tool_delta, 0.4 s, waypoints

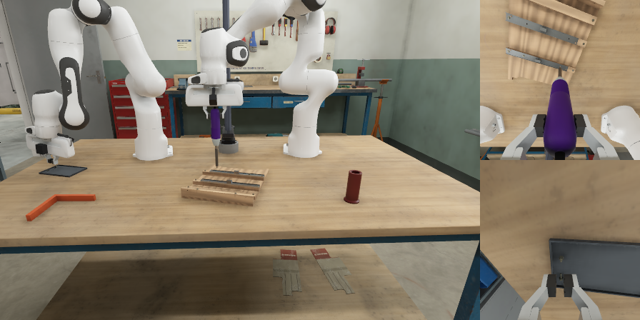R -778 386 1093, -13 99 1, 96 13 -25, 9. L -90 183 1005, 0 100 0, -100 0 -4, 33. Camera 1186, 0 33 94, 100 0 0

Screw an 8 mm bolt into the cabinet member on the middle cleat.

R500499503500500500501 L500500499500500500467
